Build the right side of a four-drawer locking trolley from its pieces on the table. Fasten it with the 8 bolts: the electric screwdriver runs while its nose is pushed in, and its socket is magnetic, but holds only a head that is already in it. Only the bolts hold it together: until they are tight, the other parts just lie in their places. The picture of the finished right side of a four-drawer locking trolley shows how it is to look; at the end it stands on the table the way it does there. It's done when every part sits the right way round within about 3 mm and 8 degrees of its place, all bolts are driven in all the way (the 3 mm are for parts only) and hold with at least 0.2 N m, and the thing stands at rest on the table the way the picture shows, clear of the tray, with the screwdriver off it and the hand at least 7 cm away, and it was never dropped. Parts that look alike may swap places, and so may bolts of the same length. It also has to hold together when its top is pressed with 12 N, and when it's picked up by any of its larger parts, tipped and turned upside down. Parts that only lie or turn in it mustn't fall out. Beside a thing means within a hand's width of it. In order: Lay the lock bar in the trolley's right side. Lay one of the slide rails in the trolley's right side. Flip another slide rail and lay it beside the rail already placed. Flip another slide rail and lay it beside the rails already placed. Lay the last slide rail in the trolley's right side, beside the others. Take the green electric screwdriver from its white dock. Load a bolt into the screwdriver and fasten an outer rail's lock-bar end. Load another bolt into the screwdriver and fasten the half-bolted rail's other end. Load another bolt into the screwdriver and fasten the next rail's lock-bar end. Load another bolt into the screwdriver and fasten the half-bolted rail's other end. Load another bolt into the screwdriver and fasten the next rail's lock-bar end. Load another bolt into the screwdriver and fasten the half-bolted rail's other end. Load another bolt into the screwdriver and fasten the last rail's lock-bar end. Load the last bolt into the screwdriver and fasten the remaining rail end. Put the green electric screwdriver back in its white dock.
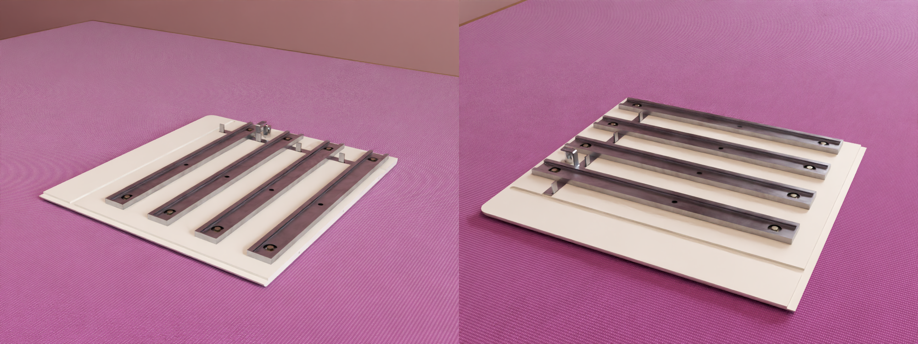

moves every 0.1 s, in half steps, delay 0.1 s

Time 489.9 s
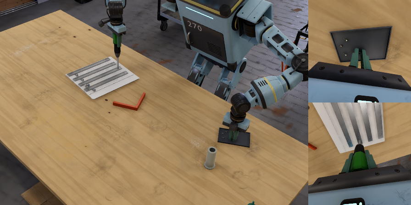C540 R456780707500600500441500581033e456720784 L601821570500600500586500450009e666732592

L492498489
R500508500 L492500489
L495502493
L497504496
R499510502
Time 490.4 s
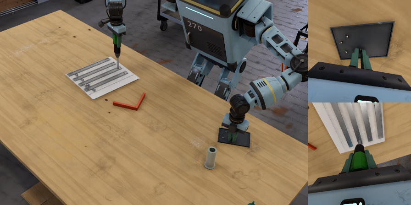C540 R456780707500600500441500581033e456720783 L599821568500600500586500450009e664732591

hold
hold
hold
hold
R500510500
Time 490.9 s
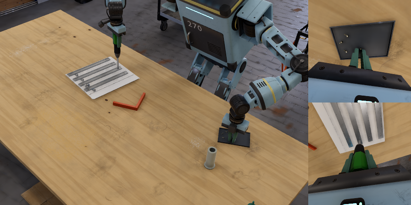C540 R456780707500600500441500581033e456720783 L599821568500600500586500450009e664732591

hold
hold
hold
hold
R500510500
